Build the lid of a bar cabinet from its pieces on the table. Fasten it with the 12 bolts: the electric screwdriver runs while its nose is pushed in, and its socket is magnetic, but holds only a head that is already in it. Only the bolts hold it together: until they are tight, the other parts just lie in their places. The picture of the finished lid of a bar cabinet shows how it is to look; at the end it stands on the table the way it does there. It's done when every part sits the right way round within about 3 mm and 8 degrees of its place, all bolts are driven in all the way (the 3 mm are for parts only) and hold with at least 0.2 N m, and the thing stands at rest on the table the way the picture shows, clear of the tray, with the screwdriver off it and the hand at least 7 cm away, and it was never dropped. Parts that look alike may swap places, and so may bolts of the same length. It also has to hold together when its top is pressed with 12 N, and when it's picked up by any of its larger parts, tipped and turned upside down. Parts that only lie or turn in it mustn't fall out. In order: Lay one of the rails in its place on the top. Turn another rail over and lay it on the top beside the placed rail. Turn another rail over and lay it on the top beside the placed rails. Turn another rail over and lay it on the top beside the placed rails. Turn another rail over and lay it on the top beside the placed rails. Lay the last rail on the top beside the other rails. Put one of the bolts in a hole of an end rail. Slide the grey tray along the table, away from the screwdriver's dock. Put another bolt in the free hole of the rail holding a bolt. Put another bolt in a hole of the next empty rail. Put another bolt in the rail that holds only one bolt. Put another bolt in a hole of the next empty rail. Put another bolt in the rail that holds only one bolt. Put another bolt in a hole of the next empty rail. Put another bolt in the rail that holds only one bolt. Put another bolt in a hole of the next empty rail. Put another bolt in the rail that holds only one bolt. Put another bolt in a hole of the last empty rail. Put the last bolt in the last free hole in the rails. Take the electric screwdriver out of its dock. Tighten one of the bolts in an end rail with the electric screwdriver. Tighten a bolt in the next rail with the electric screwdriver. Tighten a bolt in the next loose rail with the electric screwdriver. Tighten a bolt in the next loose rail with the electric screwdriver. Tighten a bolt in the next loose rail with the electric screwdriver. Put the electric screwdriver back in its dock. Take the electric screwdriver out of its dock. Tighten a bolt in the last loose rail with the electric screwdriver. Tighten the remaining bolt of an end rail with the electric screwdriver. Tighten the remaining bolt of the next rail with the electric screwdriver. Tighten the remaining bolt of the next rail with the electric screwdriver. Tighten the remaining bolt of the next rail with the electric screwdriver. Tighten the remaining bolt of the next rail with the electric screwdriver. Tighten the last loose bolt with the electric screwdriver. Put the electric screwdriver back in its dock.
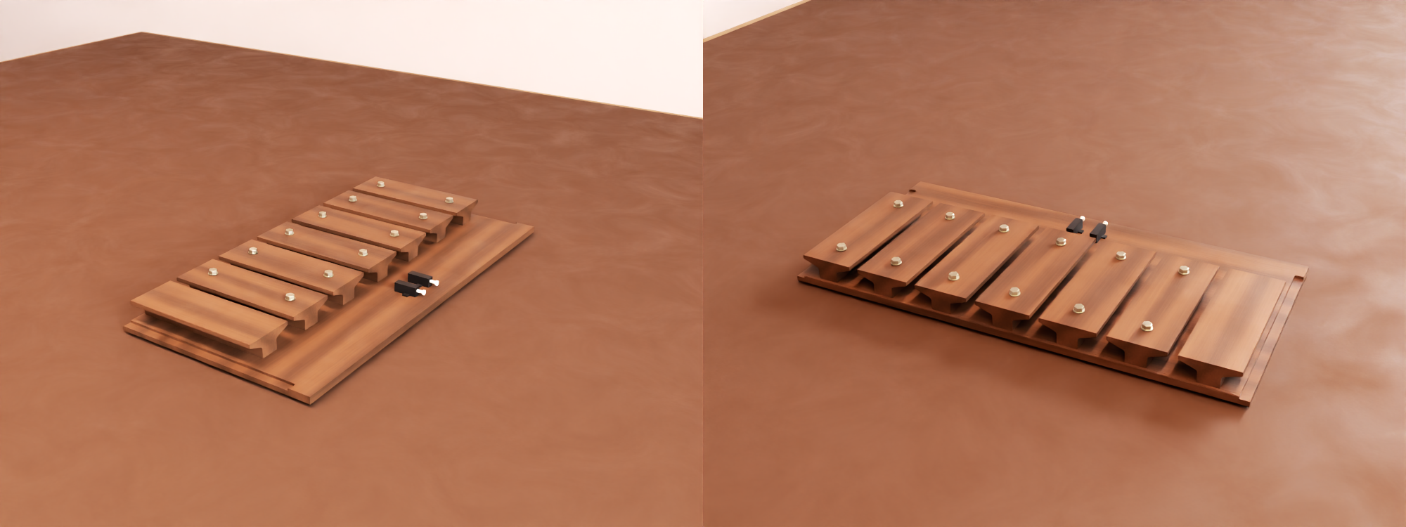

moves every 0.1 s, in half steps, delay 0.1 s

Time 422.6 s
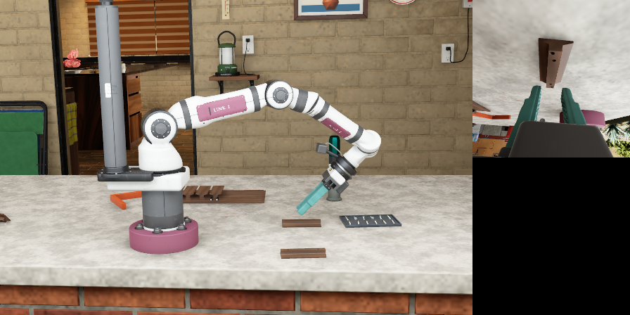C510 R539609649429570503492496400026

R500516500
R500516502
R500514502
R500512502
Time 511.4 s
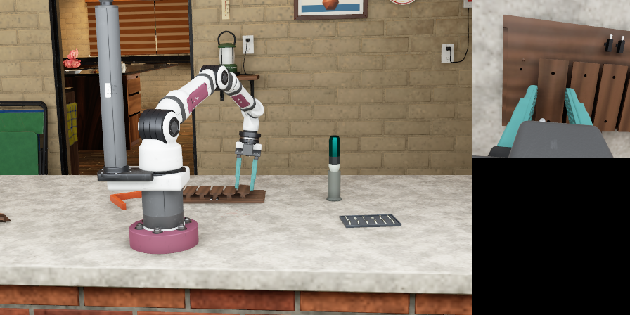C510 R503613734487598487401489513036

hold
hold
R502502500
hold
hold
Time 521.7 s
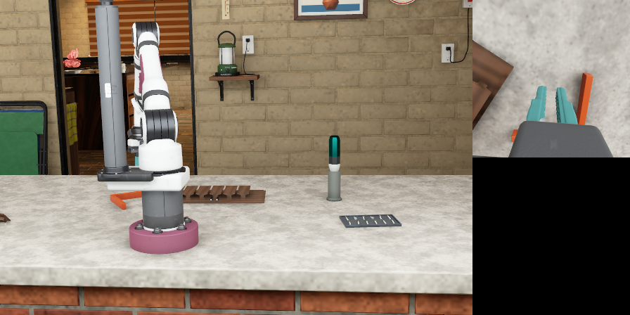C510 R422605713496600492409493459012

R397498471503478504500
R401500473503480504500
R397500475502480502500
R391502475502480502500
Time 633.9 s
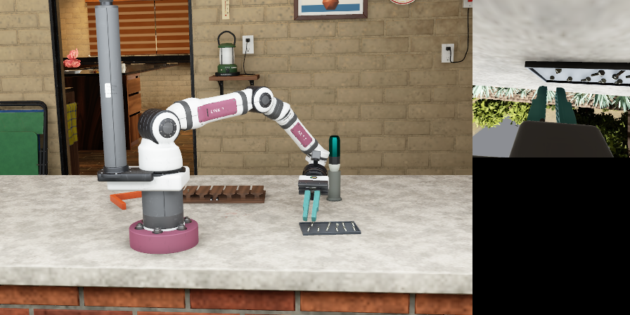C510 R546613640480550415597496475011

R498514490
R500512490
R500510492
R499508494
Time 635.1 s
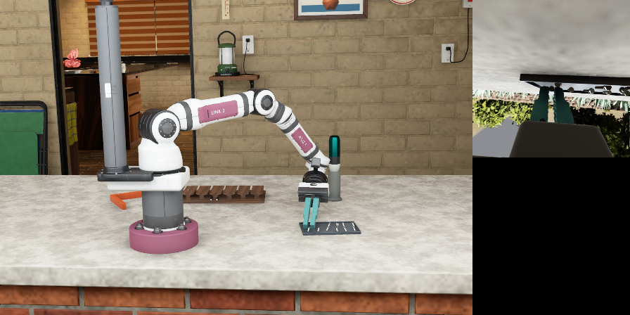C510 R546616638480550416597496474006

hold
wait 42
R500496500
R500484500
R497470505502500500500
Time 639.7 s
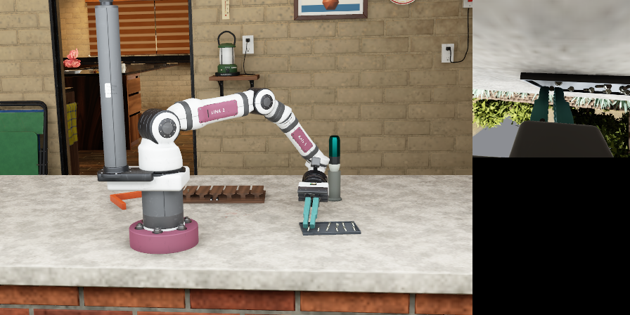C510 R546615638480550416597496475006

R482458524511496502500
R464454546519494502500
R450458567525492505500
R443468583530490506500
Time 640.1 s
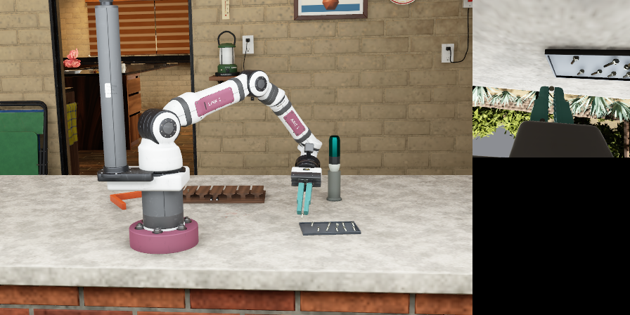C510 R540606646484560421598500479006

R436478590534488506500
R432486589536488505500
R427486586536490507500
R427484584536490507500
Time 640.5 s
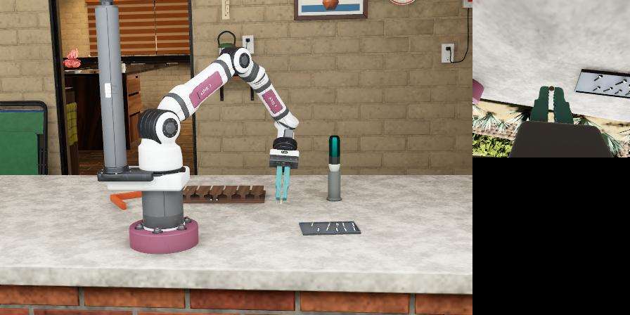C510 R526602665489576436599506490006

R427486586536488507500
R425490586536488507500
R427492586536488507500
R431494587538488507500
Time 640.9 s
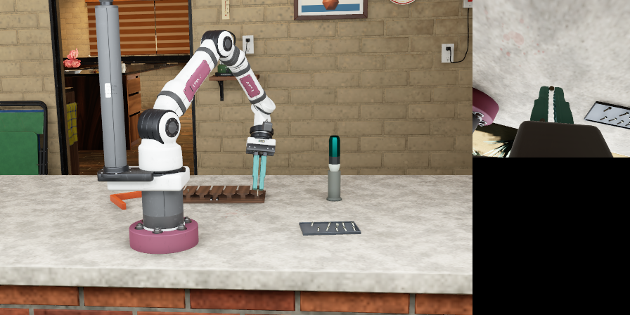C510 R511600683491589456599511501006

R434494588538488507500
R434494588538488507500
R432494589538488507500
R432494591538488507500
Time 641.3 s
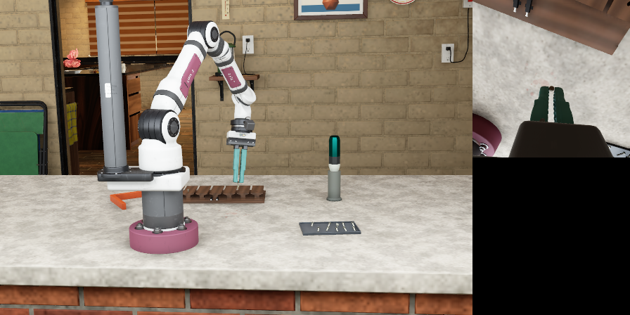C510 R498599701491598480598512514006

R430496591538488507500
R430500591538488507500
R429502594538486507500
R431504595538486505500
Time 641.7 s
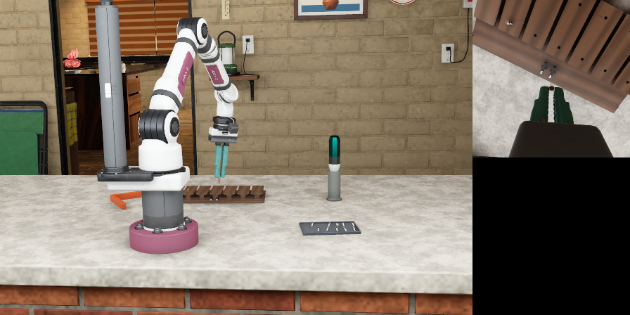C510 R484599721488599504596510526006

R431506595538488505500
R434506590538488507500
R439510581534488506500
R447514572529490504500
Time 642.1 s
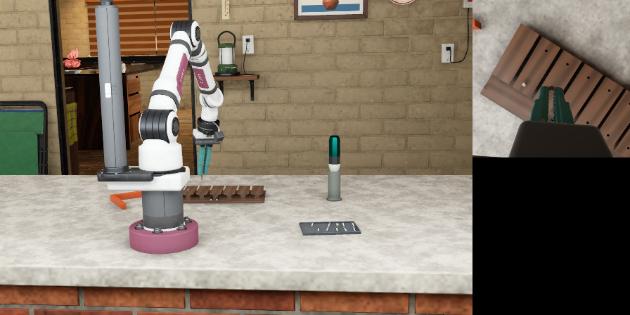C510 R470601740484595527593505536006

R461518552523492504500
R476520533517494503500
R489522516
R497520505
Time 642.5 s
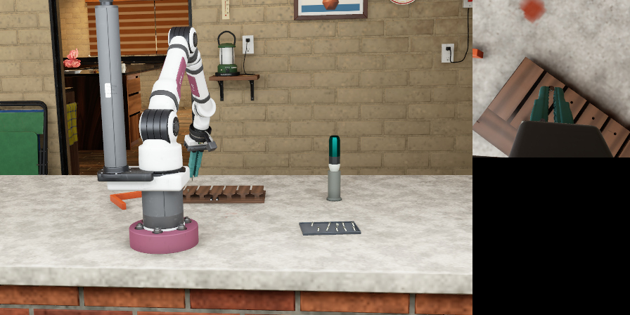C510 R464605748481591537591502540006

R498514500
hold
hold
hold
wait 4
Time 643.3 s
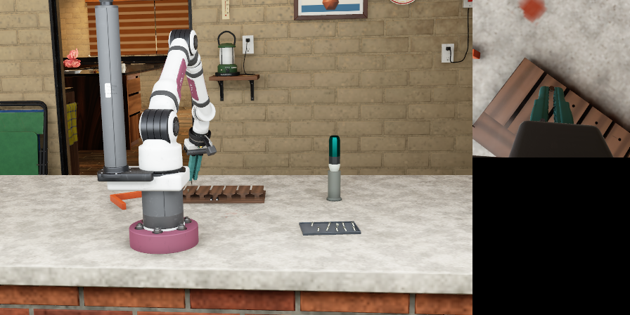C510 R464607748481591537591502540006

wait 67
R502502500
R502504500
R500506500
R500506500
R500506500
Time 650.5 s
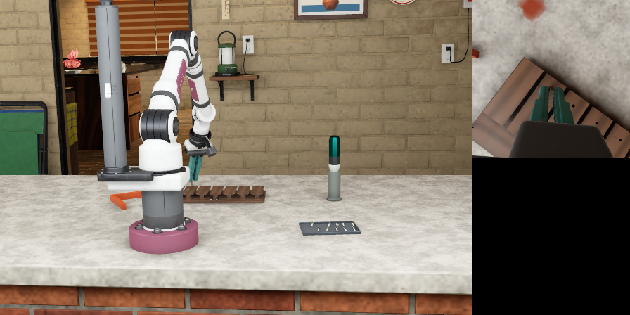C510 R464608748481591537591502540006

R502504500
R500504500
R500506500
R500510498
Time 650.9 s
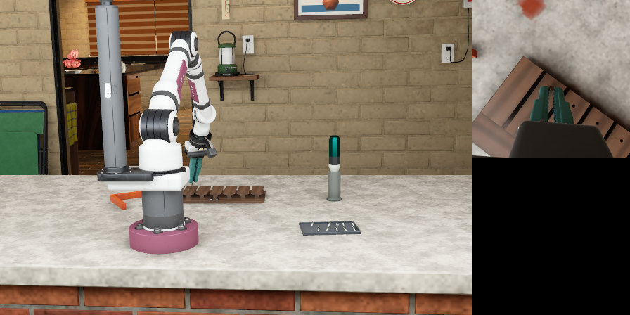C510 R464609748481591537591502540006

R500512498
R500500500
hold
hold
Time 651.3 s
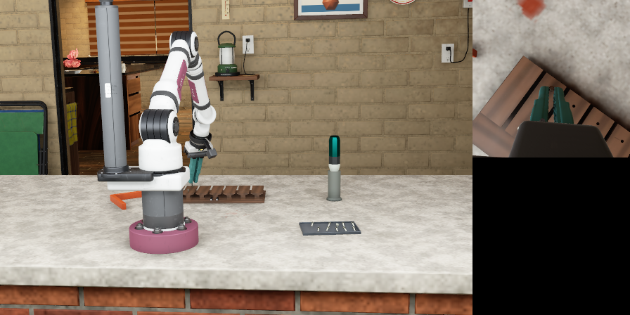C510 R464609748481591537591502540006

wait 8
R500498498
R500496498
R500494498
R500494500
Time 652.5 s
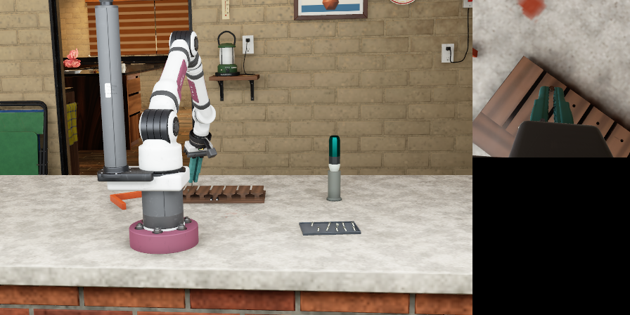C510 R464609747481591537591502540006

R500494502
hold
hold
hold
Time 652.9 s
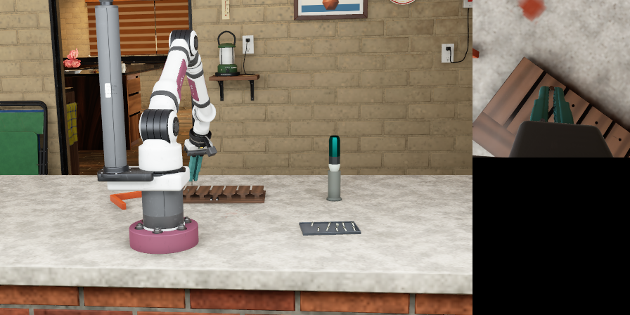C510 R464608748481591537591502540006

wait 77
R498502498
R498504498
R498504498
R500506498
hold
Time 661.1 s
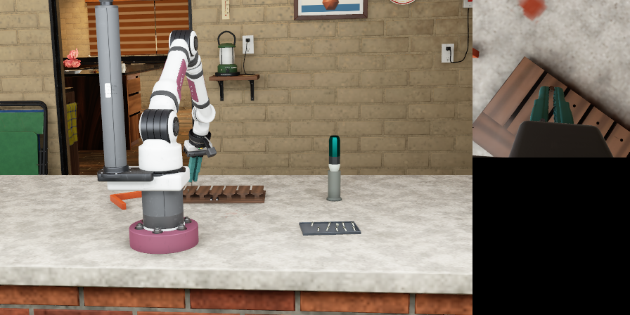C510 R464608747481591537591502540006

R500504498
R500504498
R500506498
R500508500
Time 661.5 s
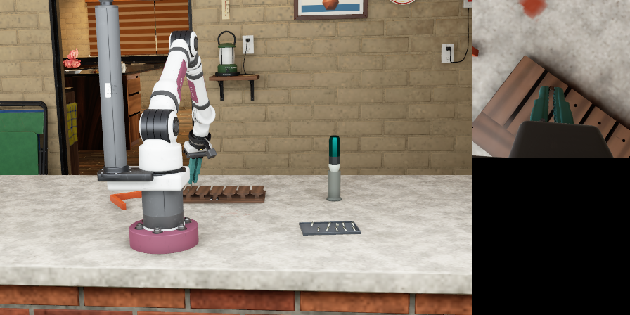C510 R464609747481591537591502540006

R498510500
R498510500
R500510500
R500510500
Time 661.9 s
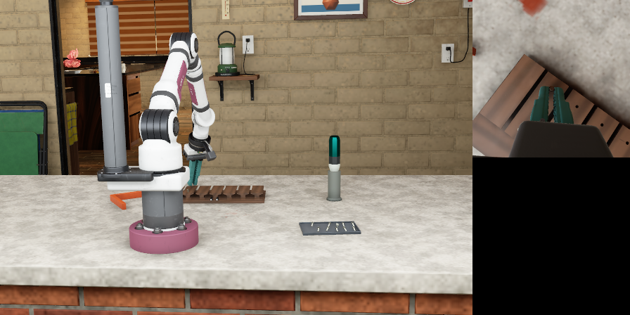C510 R464612747481591537591502540006

R500508500
hold
hold
hold
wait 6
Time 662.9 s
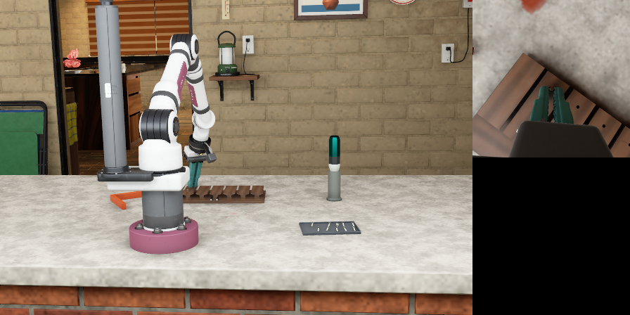C510 R464613747481591537591502540006

hold
hold
hold
hold
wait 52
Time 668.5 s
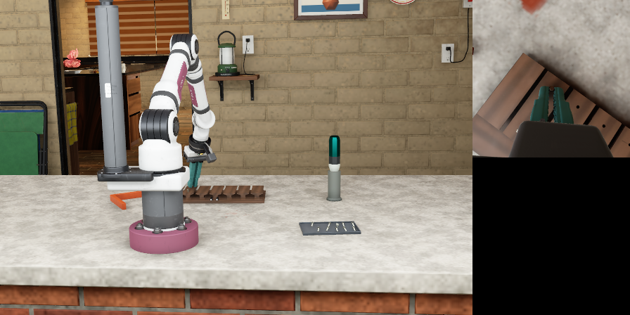C510 R464613747481591537591502540006

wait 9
R500500500500500500515
R500500500500500500504
hold
hold
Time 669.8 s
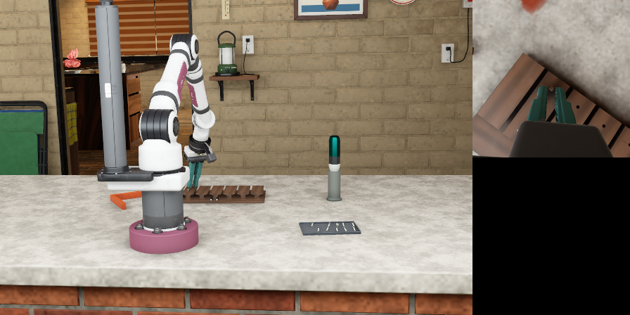C510 R464613747481591537591502540010

hold
R502488500
R506476497
R514472487494502499500
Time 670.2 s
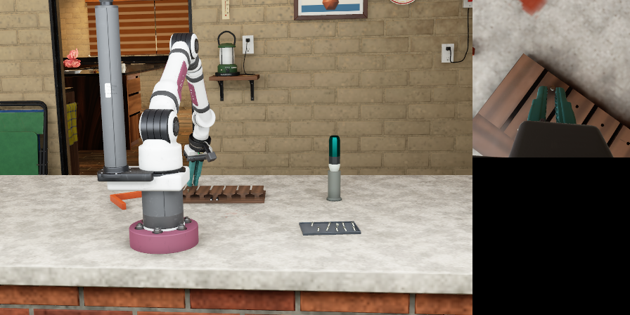C510 R464610747481591537591502540010

R523476473487504498500
R536484456481506498500
R548490444475508497500
R560492433471512496500
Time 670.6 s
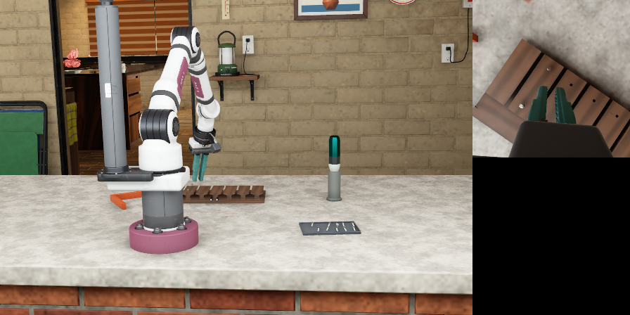C510 R471606738484595527593506536010

R571494425467514496500
R575496416462514495500
R574494412462512495500
R575494414462512495500
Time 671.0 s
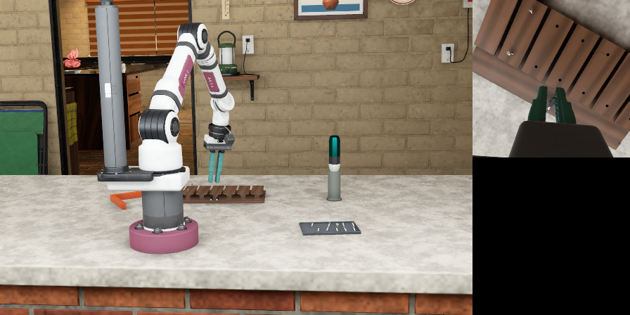C510 R486605721487599505596511525010

R573496414462514495500
R572498412462514493500
R572498410462512493500
R572498412462512495500
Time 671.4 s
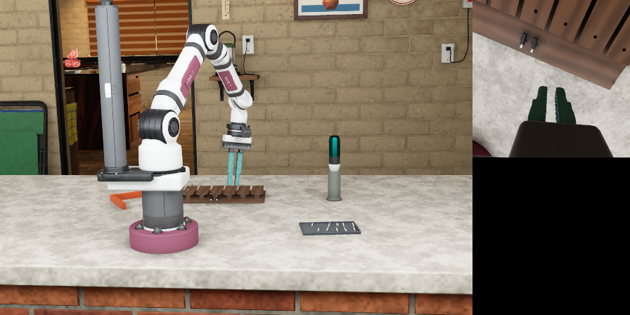C510 R501604702489598481598513512010

R573500414462514495500
R575502414462514493500
R575502416462512493500
R575504416462512495500
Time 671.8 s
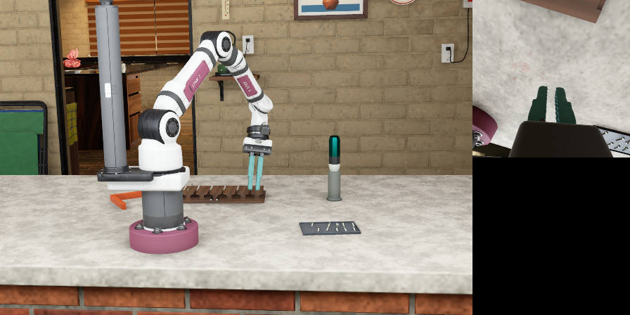C510 R516603684489590457599512499010

R578506417462512495500
R579508417462512495500
R579508415462512493500
R579508413462512493500
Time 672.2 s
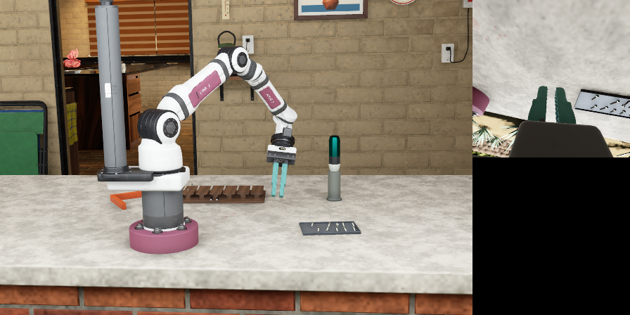C510 R532604667485576437599508486010

R579510413462512495500
R575514416464512495500
R572518419466510494500
R560520433471508496500
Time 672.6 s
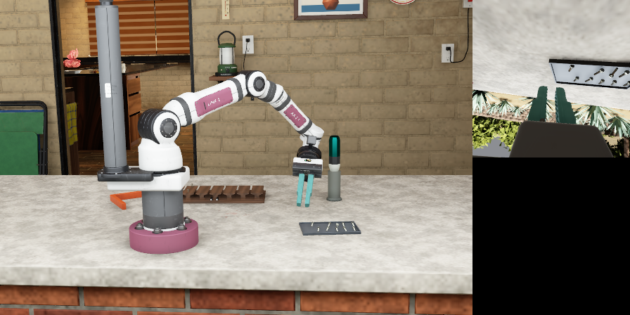C510 R548607649480559422597501476010

R545522450477506496500
R526522468485502497500
R511522482
R502516491
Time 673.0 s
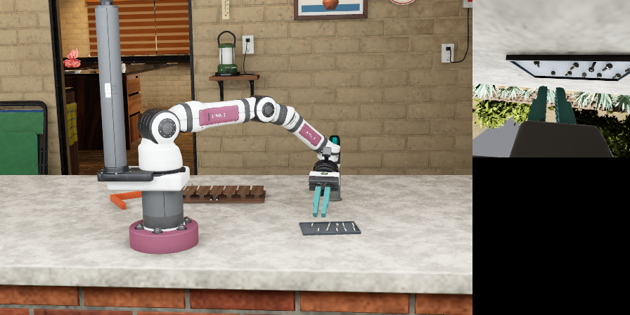C510 R553611641478550416596497473010

hold
R500502500500500500500
hold
hold
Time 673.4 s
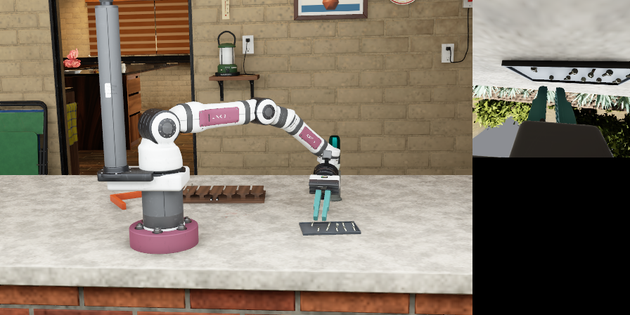C510 R553612641478550416596496473010

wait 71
R499506496500498500500
R496514491
R494516489500496500500
R496512491
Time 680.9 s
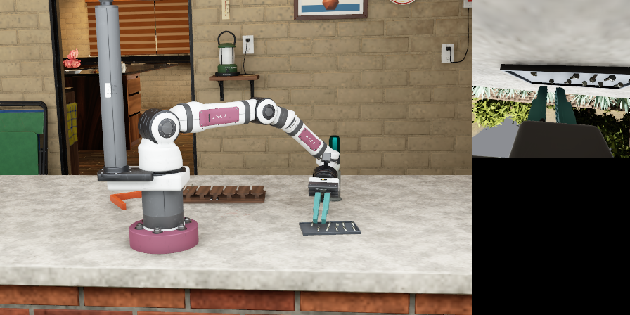C510 R553614639480550416597497475010

R496510493500498500500
R498508492
R499506494
R499506496
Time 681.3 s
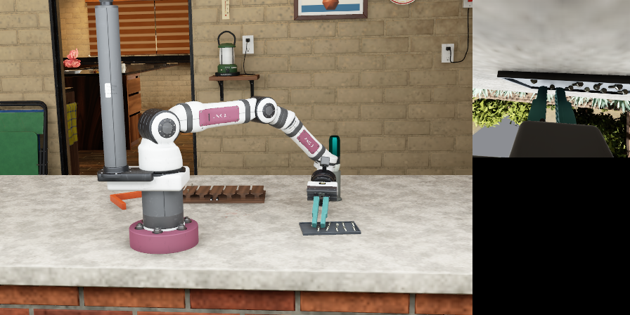C510 R552616638481550415597496476010

R499504496
hold
R500500498
R500500498500500500490
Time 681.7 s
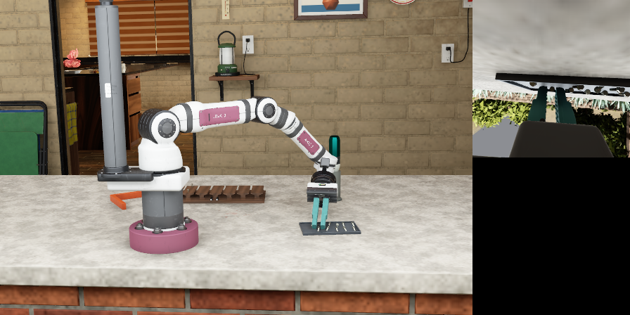C510 R552616637480550415597497476010

hold
hold
hold
hold
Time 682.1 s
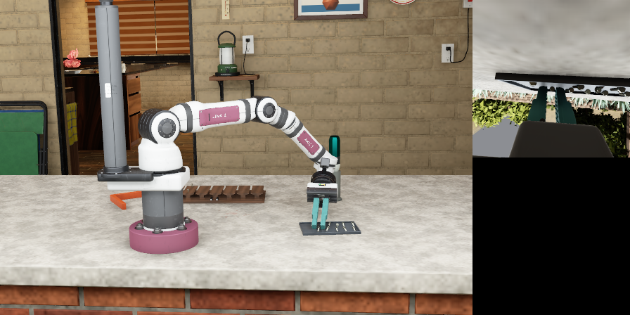C510 R552616637480550415597497476006

hold
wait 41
R500492500
R500476500
R486462513506496501500
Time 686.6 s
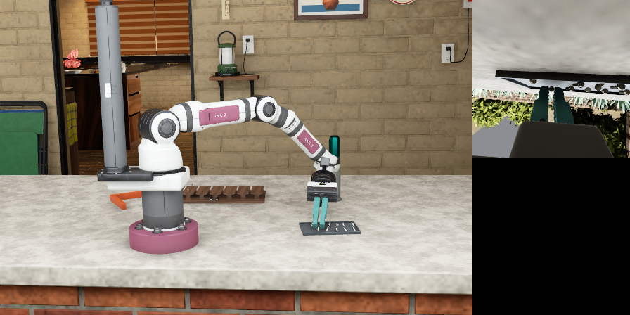C510 R552614637481550415597496476006

R466454533515492503500
R450454555524490506500
R440460569530488508500
R437470576534488510500
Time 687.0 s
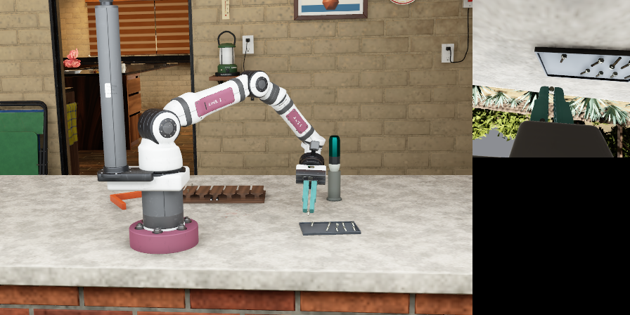C510 R543605647486562423599502484006

R436480578535486511500
R433486576535486511500
R431486573536486509500
R431484573536486509500
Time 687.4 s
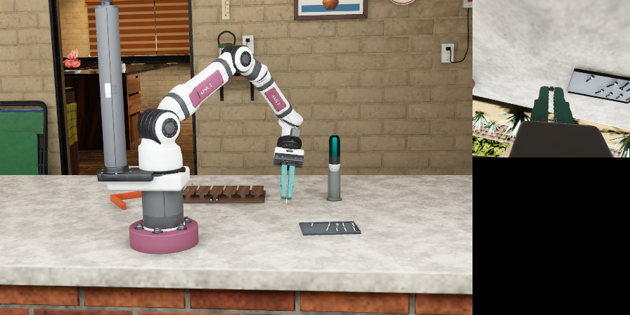C510 R530602663490579439599510497006

R433486576537486511500
R436488578537486511500
R438492577536486509500
R437494576536486509500
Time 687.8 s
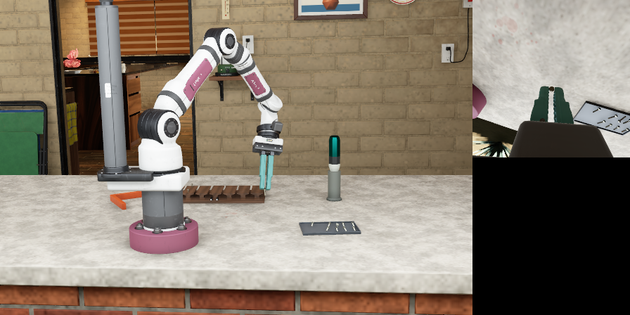C510 R517600679491591460598515511006

R436498578537486511500
R434500578537486511500
R433500576537484511500
R431500575536484509500
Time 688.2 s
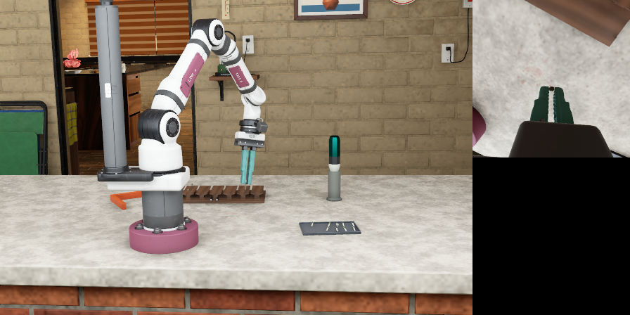C510 R503600696488598482595516526006

R431500575536486509500
R431500575537486511500
R435500576537484511500
R439504573536484509500
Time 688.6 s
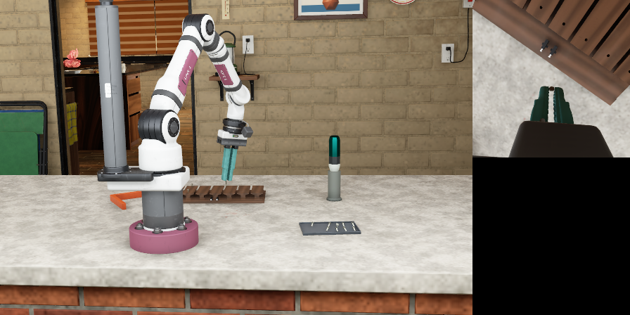C510 R489600712483598506591513540006

R440508569536486509500
R447512563532486508500
R454514556528488507500
R462516546524490506500
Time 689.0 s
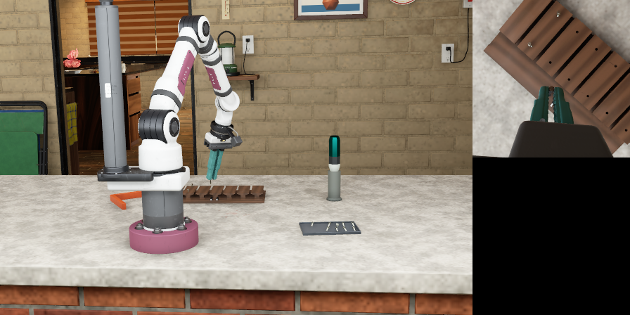C510 R478602725477594525586508551006

R470520534517494505500
R480520522511496504500
R490520510
R496516503
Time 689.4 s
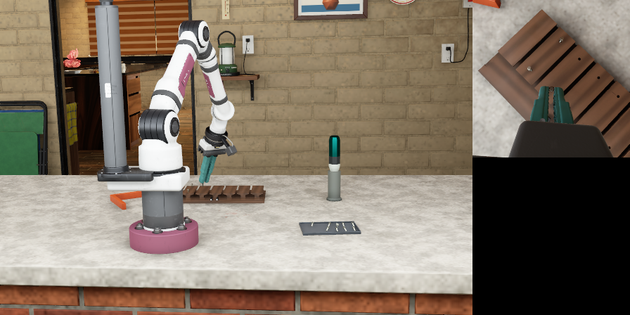C510 R474606730474591532584505555006

hold
hold
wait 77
R500502500
R500506500
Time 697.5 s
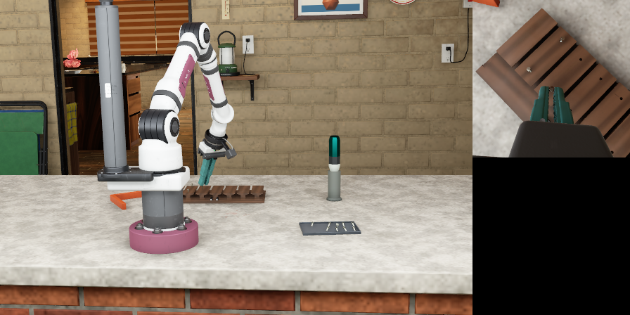C510 R474607730474591532584505555006

R500506498
R500506498
R500506498
R500506500
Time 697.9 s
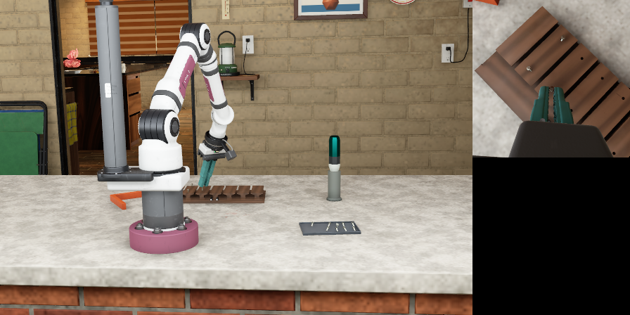C510 R474609730474591532584505555006

R500506498
R500506498
R500508498
R498510500
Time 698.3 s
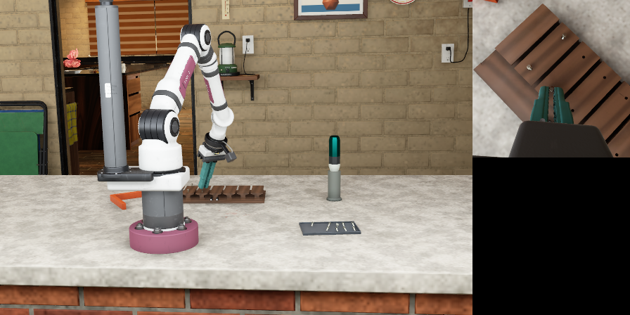C510 R473610730473591532584505555006

R500512500
R500512498
R500508498
R500504500
